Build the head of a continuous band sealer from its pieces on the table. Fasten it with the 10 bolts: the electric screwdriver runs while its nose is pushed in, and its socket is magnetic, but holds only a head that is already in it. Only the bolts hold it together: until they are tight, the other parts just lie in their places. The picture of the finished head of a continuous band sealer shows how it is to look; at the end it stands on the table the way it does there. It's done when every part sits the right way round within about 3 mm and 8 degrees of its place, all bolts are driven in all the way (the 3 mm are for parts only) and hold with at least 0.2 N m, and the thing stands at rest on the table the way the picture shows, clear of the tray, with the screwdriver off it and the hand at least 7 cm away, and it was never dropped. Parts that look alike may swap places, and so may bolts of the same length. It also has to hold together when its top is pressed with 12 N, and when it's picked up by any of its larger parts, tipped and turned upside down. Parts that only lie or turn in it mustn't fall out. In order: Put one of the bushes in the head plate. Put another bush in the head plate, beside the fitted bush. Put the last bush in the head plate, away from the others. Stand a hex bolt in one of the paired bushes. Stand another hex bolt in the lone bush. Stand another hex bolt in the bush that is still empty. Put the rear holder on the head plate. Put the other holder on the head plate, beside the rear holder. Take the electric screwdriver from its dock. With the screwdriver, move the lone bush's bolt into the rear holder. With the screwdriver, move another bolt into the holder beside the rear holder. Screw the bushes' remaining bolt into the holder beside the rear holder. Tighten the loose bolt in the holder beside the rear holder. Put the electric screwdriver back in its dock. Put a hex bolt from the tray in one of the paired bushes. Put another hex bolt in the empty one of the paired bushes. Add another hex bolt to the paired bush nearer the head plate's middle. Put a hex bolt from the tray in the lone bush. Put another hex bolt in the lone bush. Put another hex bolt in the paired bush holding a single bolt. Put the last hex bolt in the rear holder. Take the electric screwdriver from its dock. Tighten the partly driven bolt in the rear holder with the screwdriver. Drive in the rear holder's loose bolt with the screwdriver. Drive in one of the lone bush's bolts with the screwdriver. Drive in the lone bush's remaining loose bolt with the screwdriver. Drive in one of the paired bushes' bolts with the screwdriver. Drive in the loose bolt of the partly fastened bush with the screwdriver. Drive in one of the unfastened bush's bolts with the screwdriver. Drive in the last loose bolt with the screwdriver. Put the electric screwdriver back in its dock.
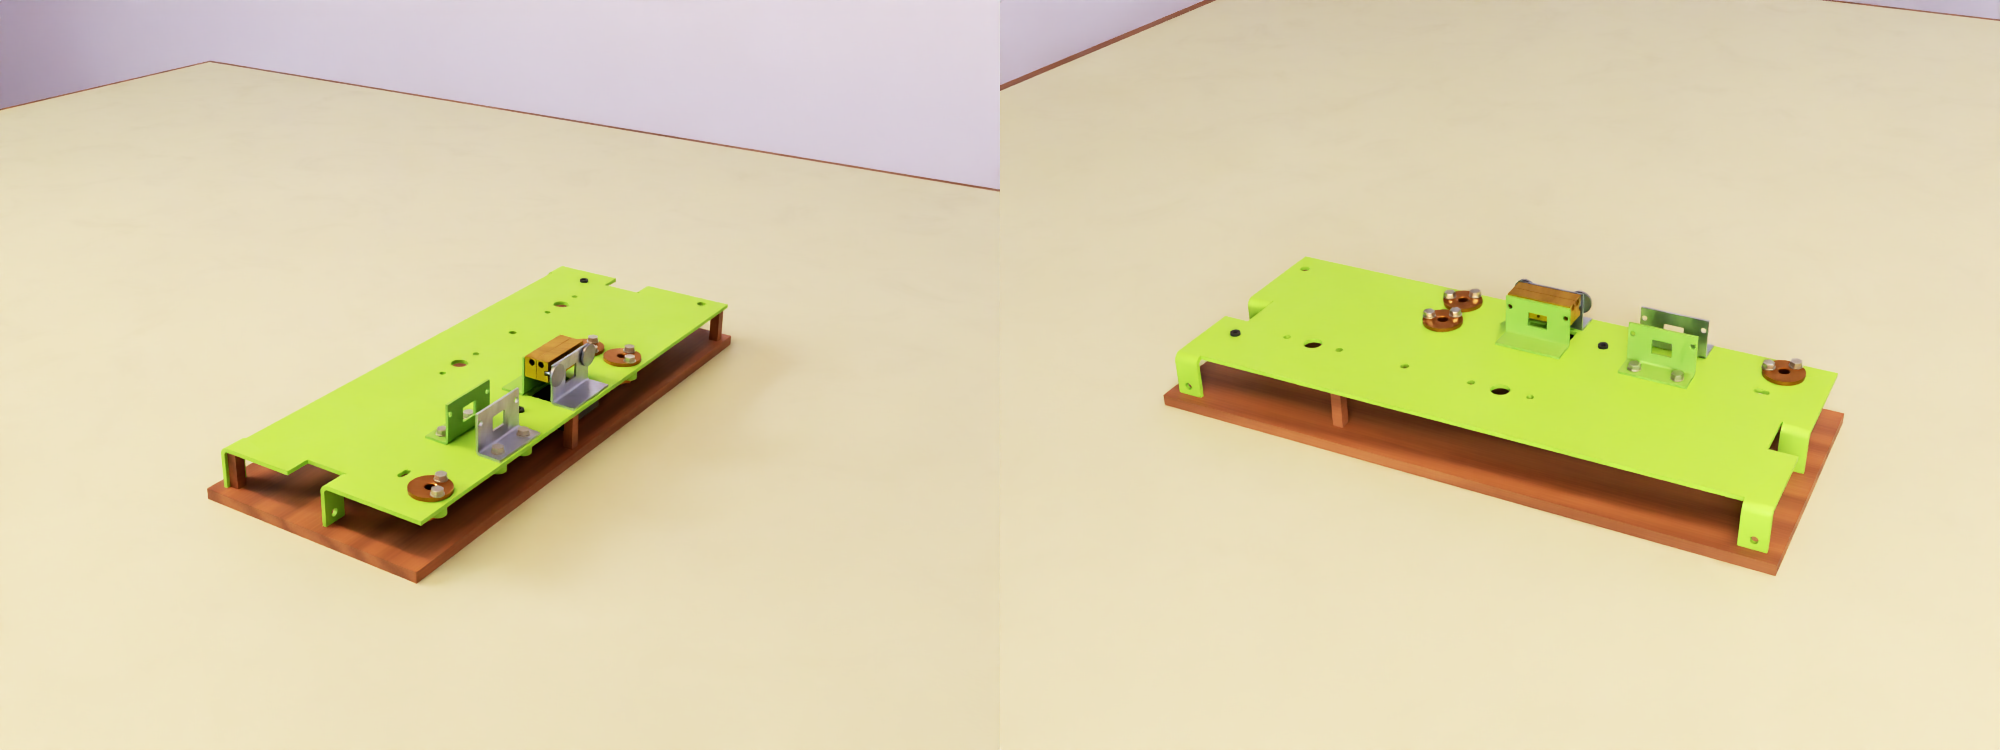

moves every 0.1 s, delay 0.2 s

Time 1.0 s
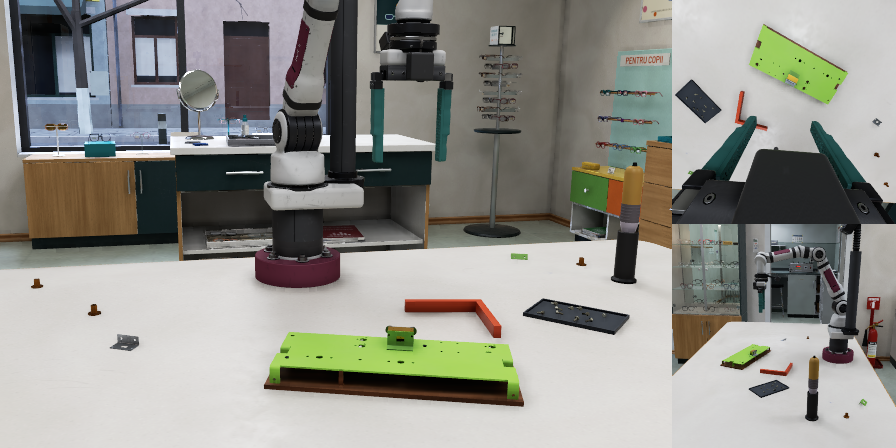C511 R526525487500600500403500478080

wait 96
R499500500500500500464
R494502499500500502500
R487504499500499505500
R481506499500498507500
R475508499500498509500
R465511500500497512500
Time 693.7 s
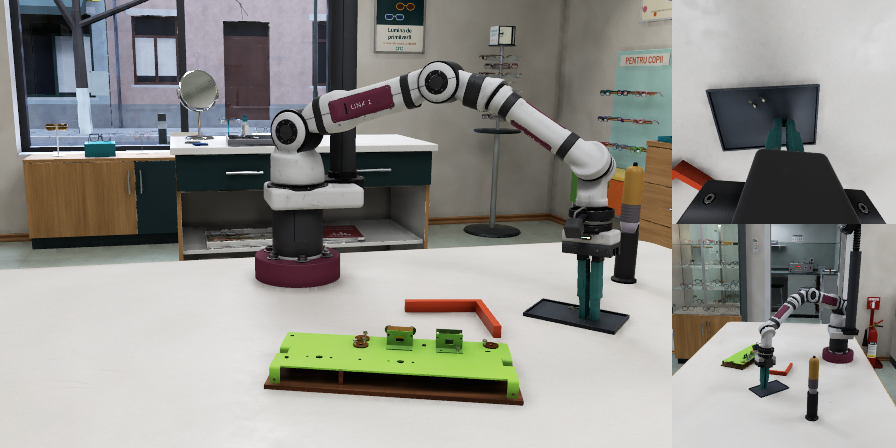C511 R606593518505600495572493431007

hold
hold
hold
R500501500500500500514
R500501500500500500508
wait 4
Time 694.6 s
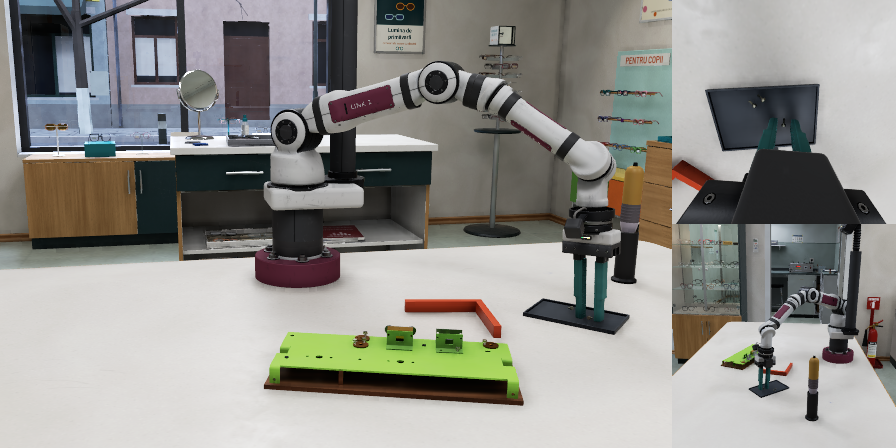C511 R606593518504600496572494431016

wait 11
R500500500500500500515
R500499500
R500498500
R500497500
R500497499
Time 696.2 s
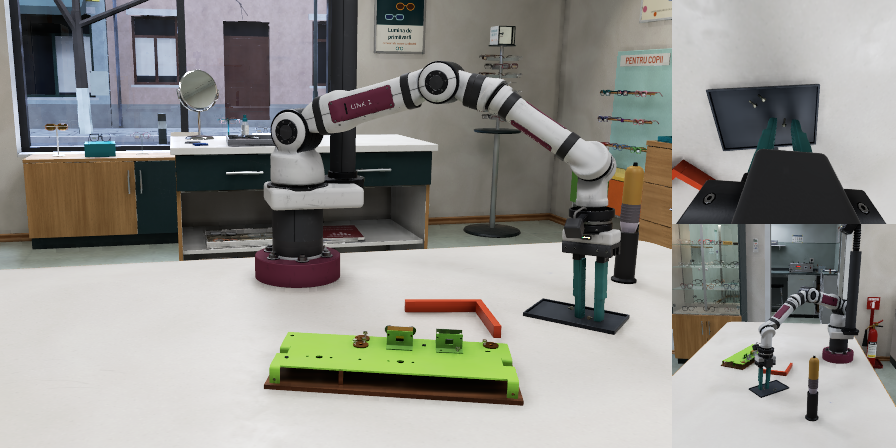C511 R606593518504600496572494431030

R500495499
R500493500501500500500
R499488500503501500500
R498484499505501499500
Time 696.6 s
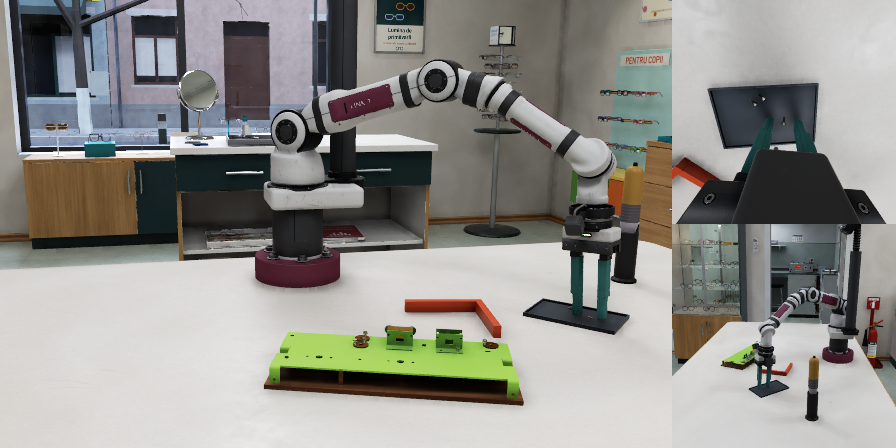C511 R606591518505600496573494431030

R498485498506500499500
R498490498506500499500
R499497498505500499500
R499502498503500500500
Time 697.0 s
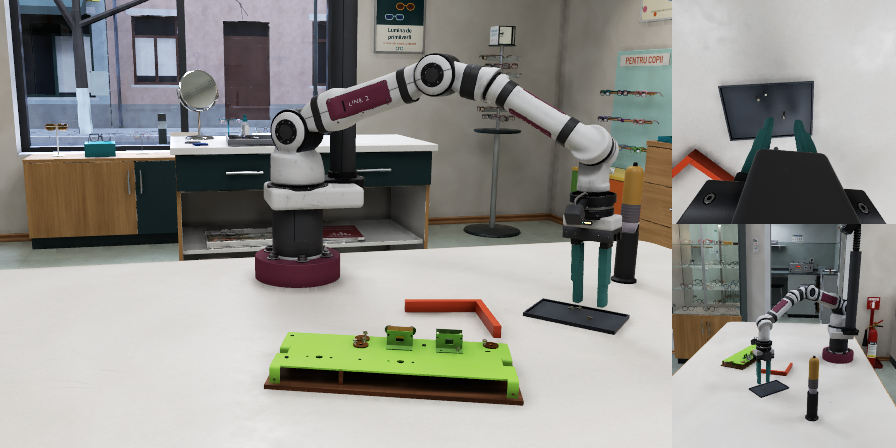C511 R605585518506600502572497431030

R500504499
R500502500
hold
hold
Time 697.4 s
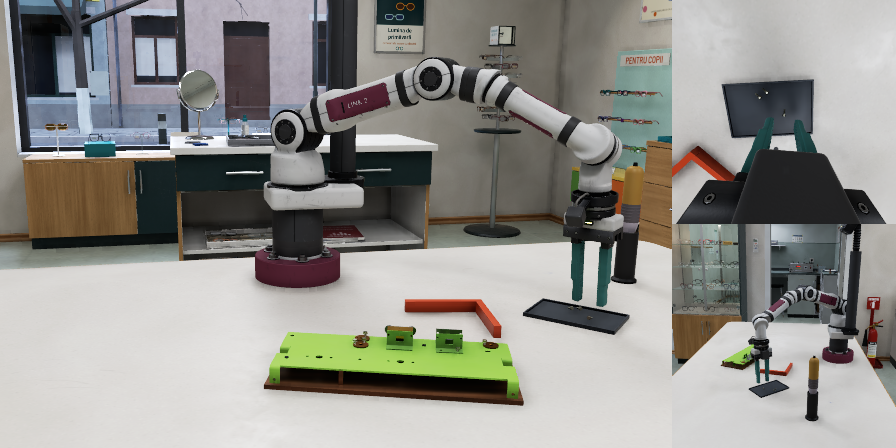C511 R605586517506600506572500431030

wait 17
R500501500501500500484
R500503500
R500506500
R500510500
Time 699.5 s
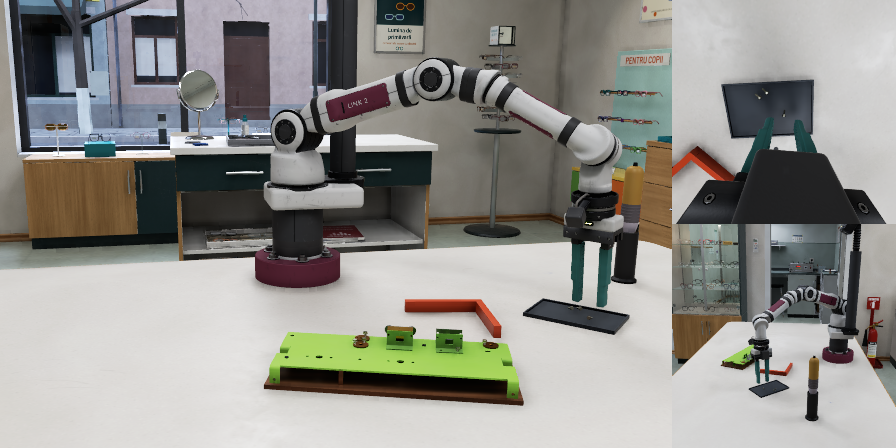C511 R605586517506600507572500431030

R500511500
R500510500500499499500
R500509500
R500507500
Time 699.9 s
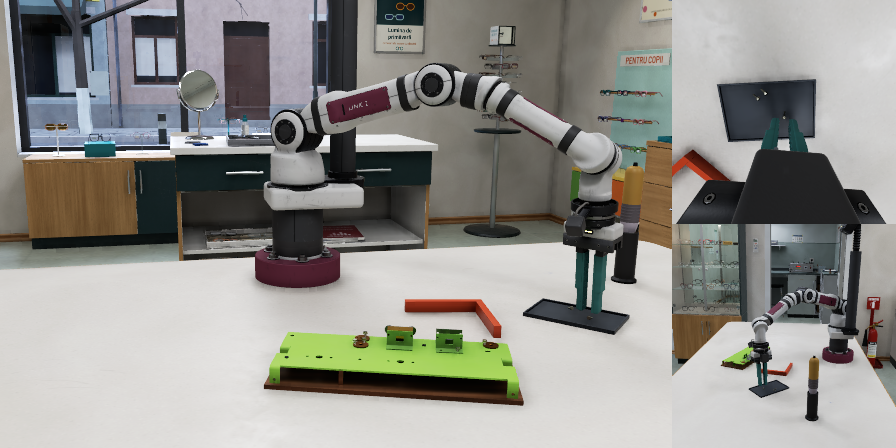C511 R605590517506600507572501431014

R500505500
R500504501
R500503501
hold
